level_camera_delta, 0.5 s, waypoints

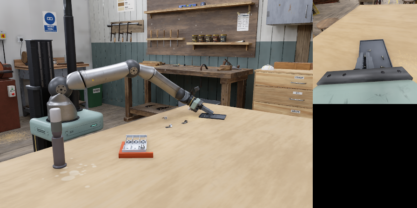R 327 413 1618, 84 46 -29, -32 0 -95, 6. Base. Camera 430, 0 22 98, 100 0 0

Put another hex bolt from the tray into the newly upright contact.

R496471497500501500497 B500500500
